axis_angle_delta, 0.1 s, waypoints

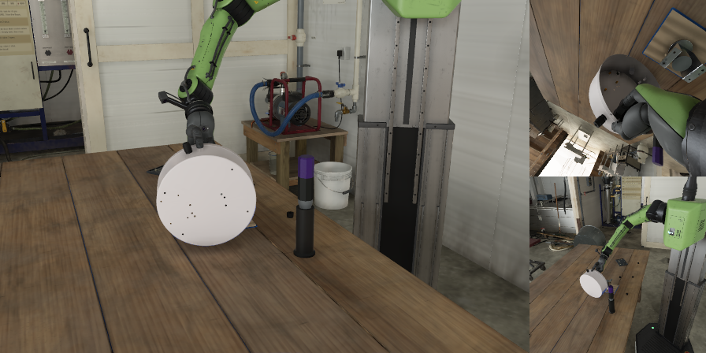R 370 -474 228, 92 37 12, 11 4 -99, 0, tips 16 45 122, 23 54 124, 6 54 123, -10 43 56. Base. Camera 1412 -174 508, -94 -15 -31, -15 99 -1

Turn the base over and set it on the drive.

position: -0.2 0.2 -0.7; rotation: 0.05 -0.01 -1.00 2.1; thumb: 0.1 2.1 -1.1; index: -0.2 -1.2 -0.5; middle: -0.1 -1.5 -0.9; ring: 0.0 0.0 0.0
base: 0.0 0.0 0.0
